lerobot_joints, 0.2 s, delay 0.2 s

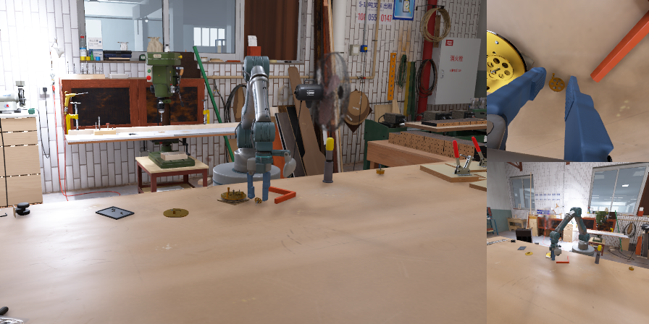R joints 19 31 102 1 43 25, 562 -185 26, 7 -2 -100, 70 71 3, 38. Torso joints 5. Base. Camera 2068 -943 534, -89 40 -22, 41 91 1
{"j1.pos": 19.2, "j2.pos": 30.7, "j3.pos": 102.0, "j4.pos": 0.7, "j5.pos": 43.2, "j6.pos": 25.4, "grip.pos": 42, "t1.pos": 5.1, "forward.pos": 0.0, "left.pos": 0.0, "turn_left.pos": 0.0}

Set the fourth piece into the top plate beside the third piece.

{"j1.pos": 19.4, "j2.pos": 31.2, "j3.pos": 102.7, "j4.pos": 0.7, "j5.pos": 41.9, "j6.pos": 25.3, "grip.pos": 42, "t1.pos": 5.2, "forward.pos": 0.0, "left.pos": 0.2, "turn_left.pos": 0.0}
